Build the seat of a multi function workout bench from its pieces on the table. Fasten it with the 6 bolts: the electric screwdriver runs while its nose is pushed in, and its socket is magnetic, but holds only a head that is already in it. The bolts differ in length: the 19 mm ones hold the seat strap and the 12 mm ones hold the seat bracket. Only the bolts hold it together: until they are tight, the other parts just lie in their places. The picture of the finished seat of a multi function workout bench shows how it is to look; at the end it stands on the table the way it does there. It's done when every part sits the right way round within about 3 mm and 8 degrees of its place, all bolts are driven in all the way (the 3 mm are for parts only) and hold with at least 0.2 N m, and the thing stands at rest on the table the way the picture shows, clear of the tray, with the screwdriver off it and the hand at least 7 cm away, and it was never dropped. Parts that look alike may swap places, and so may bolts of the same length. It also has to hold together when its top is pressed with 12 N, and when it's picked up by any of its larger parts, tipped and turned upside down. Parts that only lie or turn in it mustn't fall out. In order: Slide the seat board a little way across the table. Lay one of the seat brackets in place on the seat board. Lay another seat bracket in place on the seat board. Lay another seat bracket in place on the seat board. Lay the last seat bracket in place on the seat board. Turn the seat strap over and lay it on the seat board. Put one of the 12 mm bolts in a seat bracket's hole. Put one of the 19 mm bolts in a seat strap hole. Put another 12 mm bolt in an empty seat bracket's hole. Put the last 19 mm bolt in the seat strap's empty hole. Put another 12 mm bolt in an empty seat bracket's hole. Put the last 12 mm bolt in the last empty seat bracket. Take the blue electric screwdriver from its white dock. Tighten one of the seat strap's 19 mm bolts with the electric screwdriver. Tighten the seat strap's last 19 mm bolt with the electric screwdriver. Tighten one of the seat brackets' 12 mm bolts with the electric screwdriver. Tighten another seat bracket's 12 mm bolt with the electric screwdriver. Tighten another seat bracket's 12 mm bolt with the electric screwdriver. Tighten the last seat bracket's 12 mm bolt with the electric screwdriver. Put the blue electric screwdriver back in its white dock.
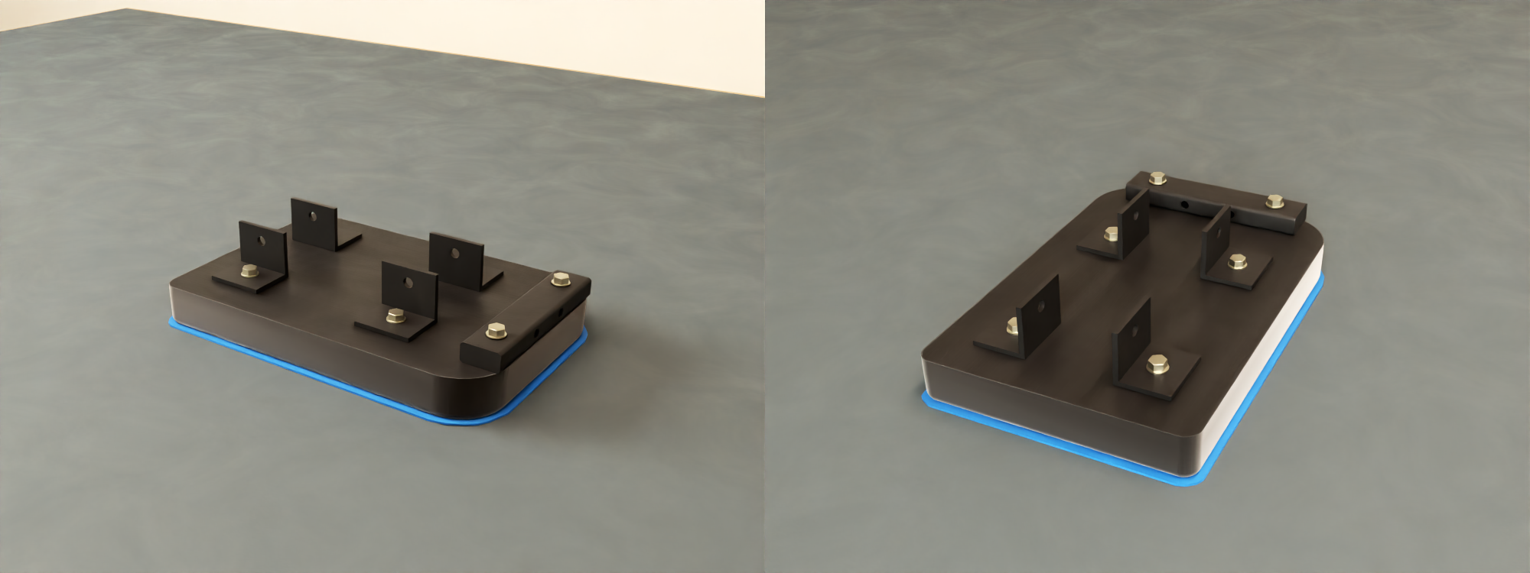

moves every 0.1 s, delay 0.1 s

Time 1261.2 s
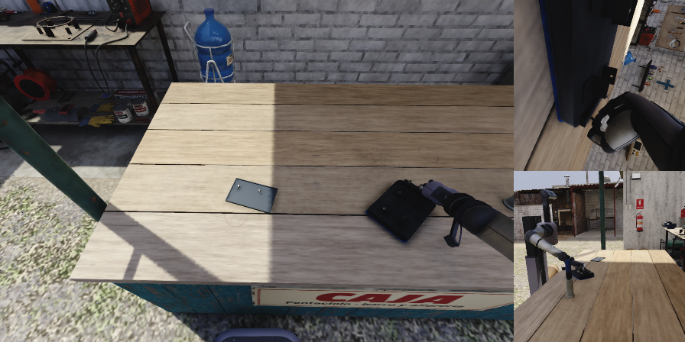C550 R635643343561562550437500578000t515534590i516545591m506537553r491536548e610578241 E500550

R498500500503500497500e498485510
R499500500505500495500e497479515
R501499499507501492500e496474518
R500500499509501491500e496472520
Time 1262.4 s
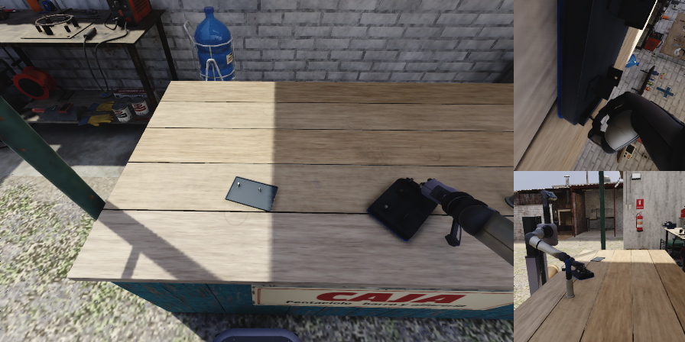C550 R633638346567553552436506577000t515534590i516545591m506537553r491536548e608578241 E500550

Re494454537
R496506495e494454538
Re494452538
Re493451539
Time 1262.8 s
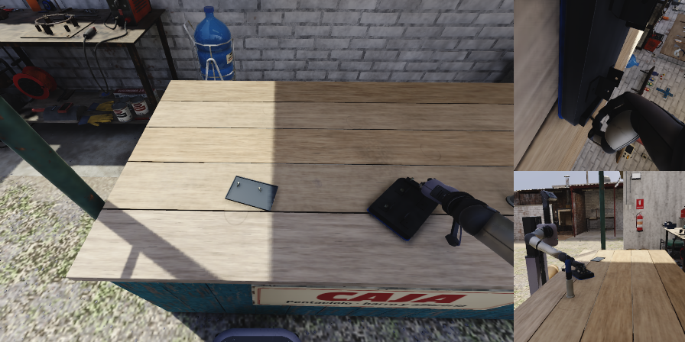C550 R633637346567552552436506577000t515534590i516545591m506537553r491536548e608578241 E500550

Re493451539
Re493451539
Re493451539
Re493451539
Re493451539
Re493451539
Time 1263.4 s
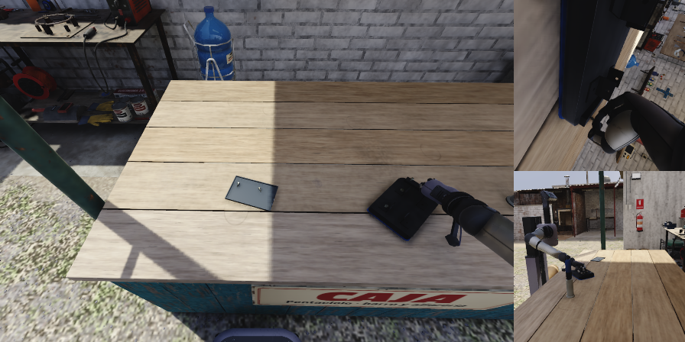C550 R633637346567553552436506577000t515534590i516545591m506537553r491536548e608578241 E500550

Re493451539
Re493451539
hold
hold
hold
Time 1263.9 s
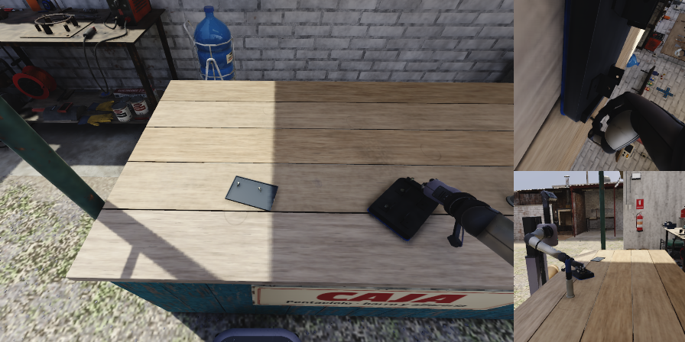C550 R638635343571549551438506579000t515534590i516545591m506537553r491536548e608579237 E500550

hold
hold
R478507514
Ri500498499
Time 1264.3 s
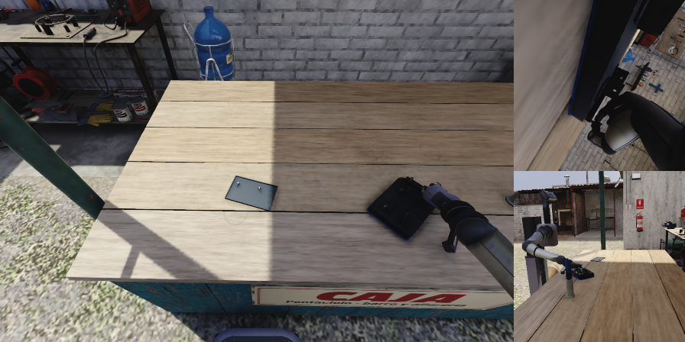C550 R633638345570544556438500578000t514533591i516543590m506537553r491536548e605592233 E500550

Ri500499500
hold
hold
hold
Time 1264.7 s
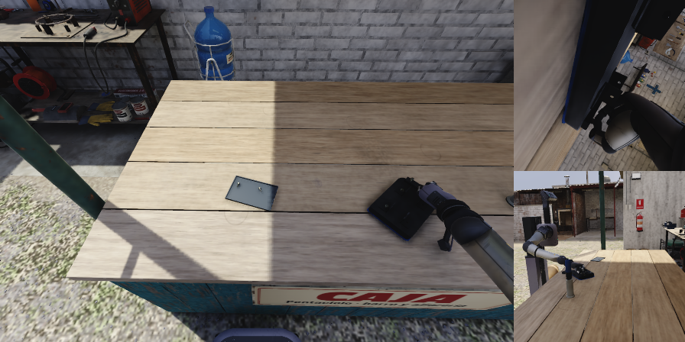C550 R632638346570544557437499578000t514535590i516543590m506537553r491536548e605593234 E500550

hold
Ri500498499
hold
hold
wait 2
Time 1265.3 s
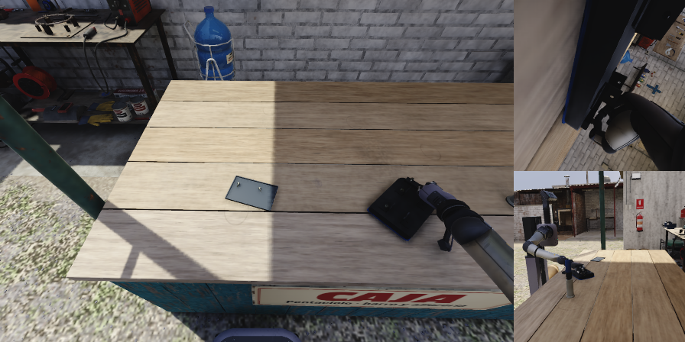C550 R632638346570544557437499578000t514535590i516543590m506537553r491536548e605593234 E500550

hold
hold
hold
hold
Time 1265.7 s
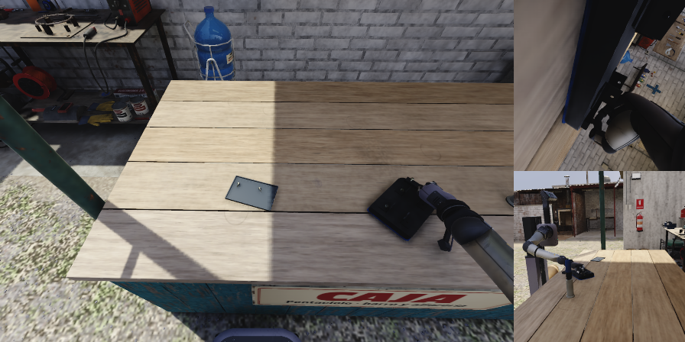C550 R632638346570544557437499578000t514535589i516543590m506537553r491536548e605593234 E500550

Rt501503499
hold
hold
hold
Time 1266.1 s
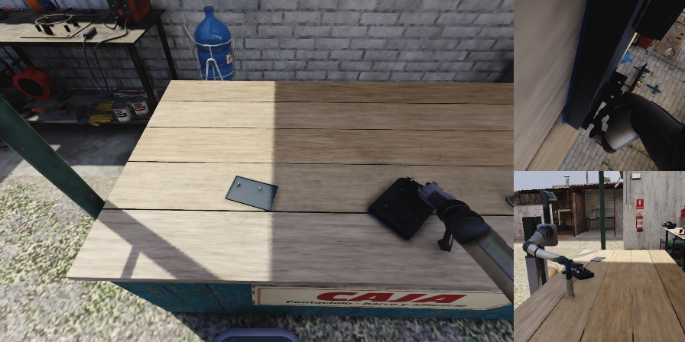C550 R632638346570544557437499578000t514536589i516543590m506537553r491536548e605593234 E500550

hold
hold
hold
hold
hold
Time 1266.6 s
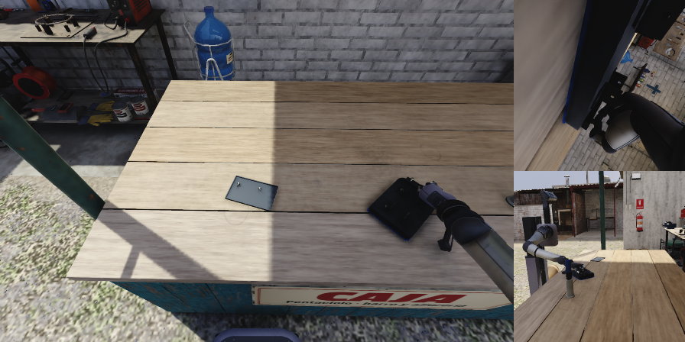C550 R632638346570544557437499578000t514536589i516543590m506537553r491536548e605593234 E500550

hold
hold
hold
hold
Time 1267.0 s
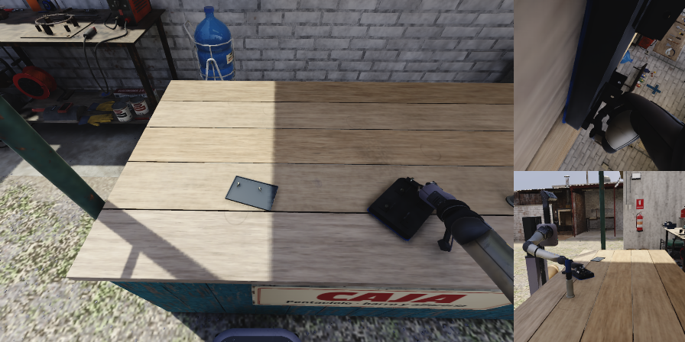C550 R632638346570544557437499578000t514536589i516543590m506537553r491536548e605593234 E500550

hold
hold
hold
hold
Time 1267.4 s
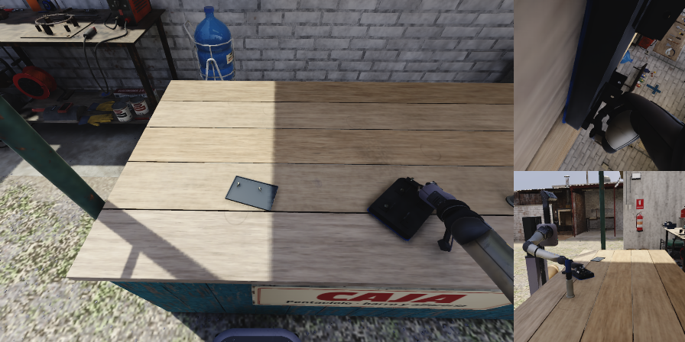C550 R632638346570544557437499578000t514536589i516543590m506537553r491536548e605593234 E500550

hold
hold
hold
hold
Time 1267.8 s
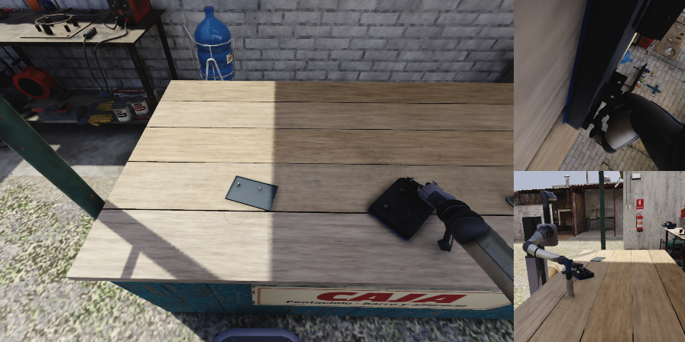C550 R632638346570544557437499578000t514536589i516543590m506537553r491536548e605593234 E500550

hold
hold
hold
hold
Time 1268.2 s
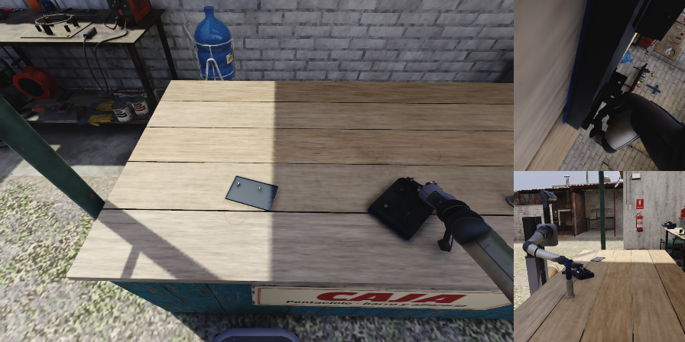C550 R632638346570544557437499578000t514536589i516543590m506537553r491536548e605593234 E500550

hold
Ri500498499
hold
hold
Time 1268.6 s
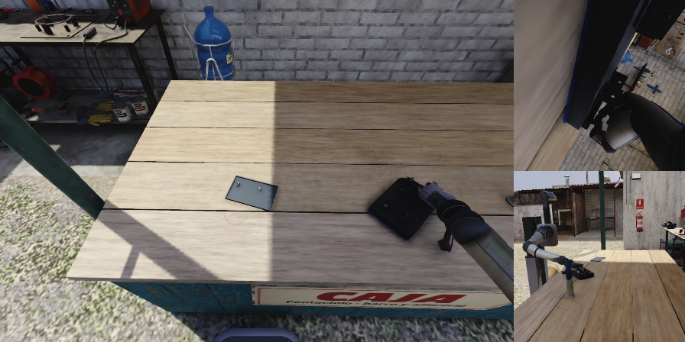C550 R633638345570544557437499578000t514536589i516543590m506537553r491536548e605593234 E500550

Rt501498500i499502500m500500503r500499502
Rt501491502i499508501m500500505r500498505
Rt501488502i498511502m499501506r500499507
Rt501488502i499509501m499500505
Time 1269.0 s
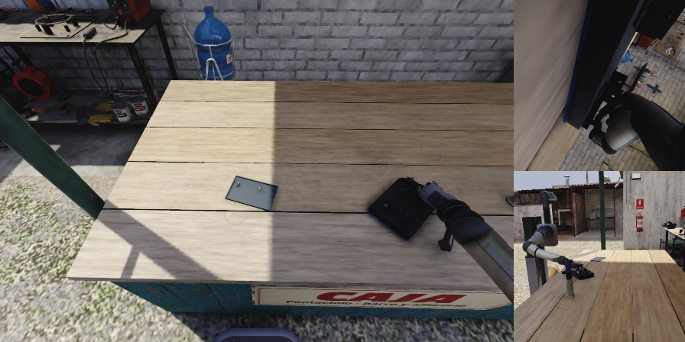C550 R633638345570544557437499578001t513530590i515550591m505537558r491534553e605593234 E500550

Rt502491500m500499504r500500503
Rt501497500
Rt500501500
R499496499499500501500
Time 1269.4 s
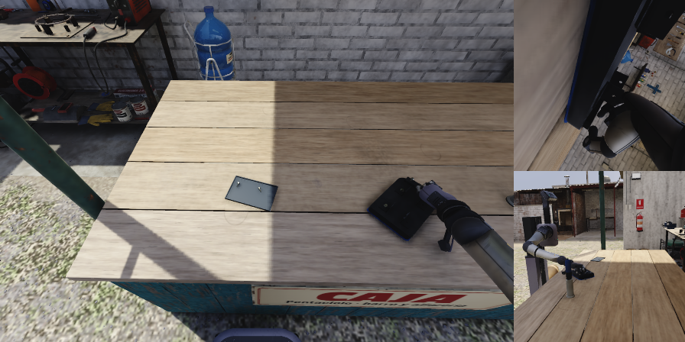C550 R633638345570544556437499578010t515523591i515555591m505536562r491534556e605593234 E500550

R499491497497500504500
R498486496494500506500
R498485496493500508500e507462506
R496487499492500508500
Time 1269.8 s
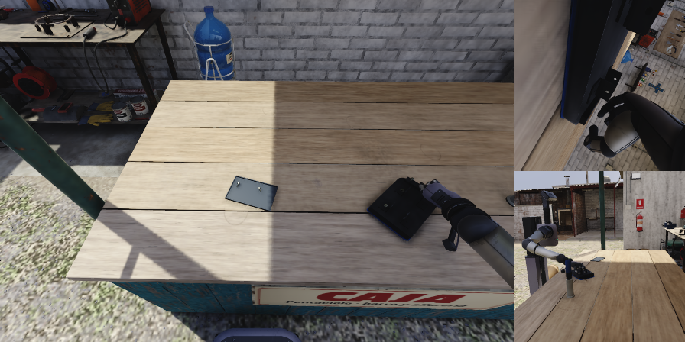C550 R633635344568550554438500578009t515524591i515555591m505536562r491534556e607584234 E500550

R496489501493500509500
R496491502493500508500
R496493501495500507500
R496496501
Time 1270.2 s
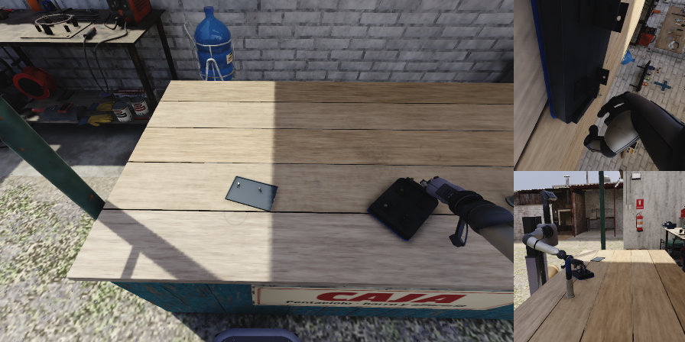C550 R632633344563559550438500578009t515524591i515555591m505536562r491534556e608579236 E500550

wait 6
R499499500
hold
hold
hold
hold
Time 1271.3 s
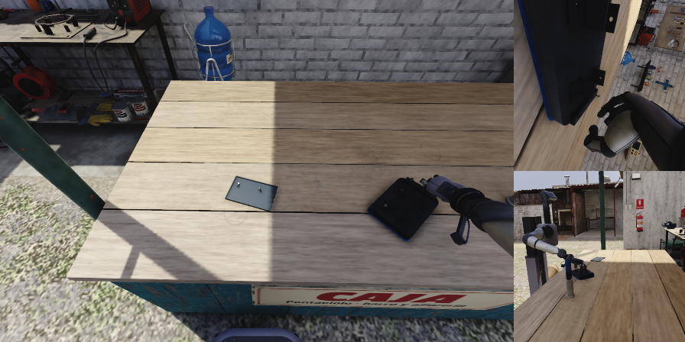C550 R631633344561562549438500578009t515524591i515555591m505536562r491534556e608578237 E500550

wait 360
R499493500500502500500
R499486500499504501500
R499486501497512504500
R500490503495521508500
R501495506494530510500
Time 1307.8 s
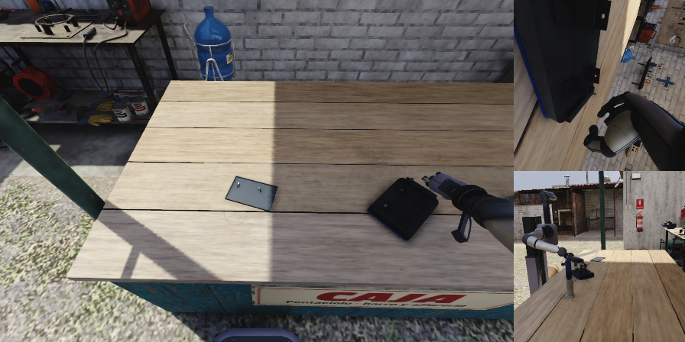C550 R631630344563564544443500582009t515524591i515555591m505536562r491534556e608578237 E500550

R503497507495536512500
R503497507496540514500
R504498506497541515500
R504498506499541516500
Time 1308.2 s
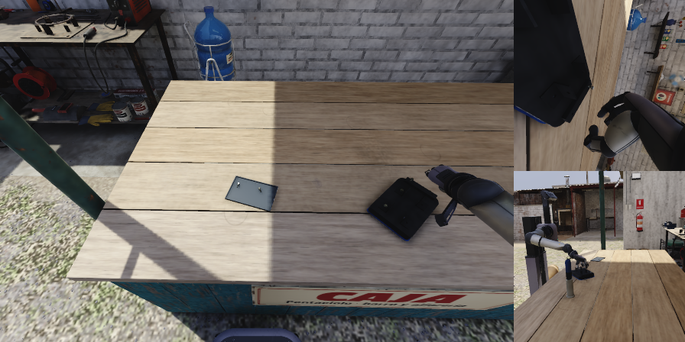C550 R633629345564575514480500598009t515524591i515555591m505536562r491534556e607574246 E500550

R504499505500541516500
R505498505503541516500
R505498504504541516500e490494532
R506499504506541515500
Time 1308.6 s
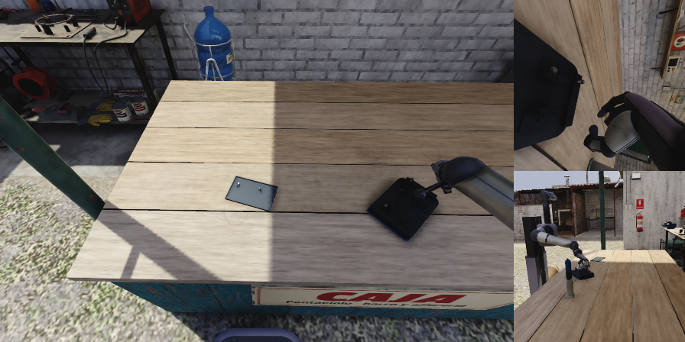C550 R634630346549586487526499597009t515524591i515555591m505536562r491534556e604570258 E500550

R506500503507541514500
R506499503509541513500
R506498502511541512500
R506498501512540510500
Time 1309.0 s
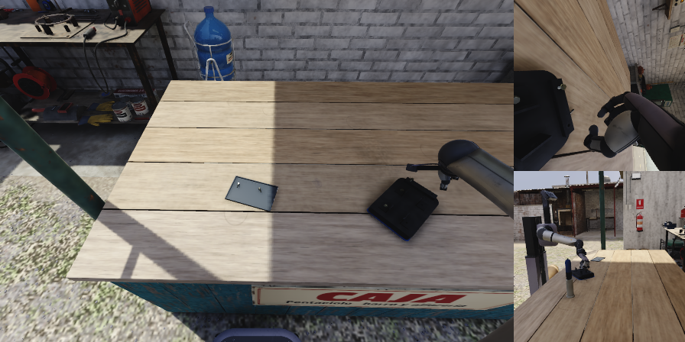C550 R636630346529593477563500578009t515524591i515555591m505536562r491534556e601570265 E500550

R506499500513540509500
R505500500514539507500
R504500500514537506500
R503499500512532504500
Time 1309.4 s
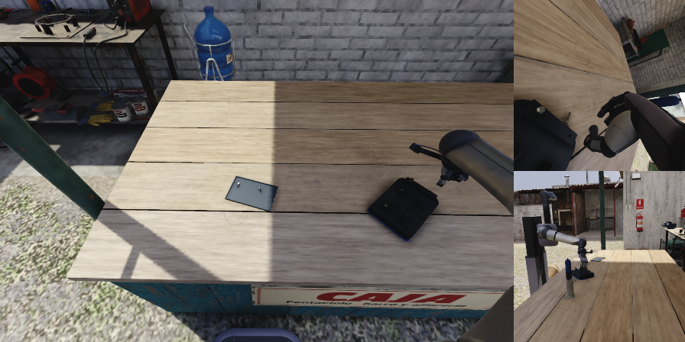C550 R637630346508598483591500542009t515524591i515555591m505536562r491534556e598569271 E500550

R502499500510526502500
R502499499507520501500
R500500499506515500500
R500499499504511500500
